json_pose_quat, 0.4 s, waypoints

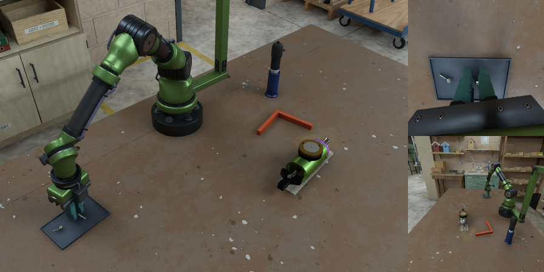R 145 -445 19, -8 -3 -100, -34 94 0, 15. Camera 884 -635 871, -58 49 -65, 65 76 0
{"arm": {"position": [0.145, -0.445, 0.019], "rotation": [0.042, 0.173, -0.984, 0.006], "gripper": 0.015}}

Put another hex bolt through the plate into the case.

{"arm": {"position": [0.145, -0.444, 0.015], "gripper": 0.000}}
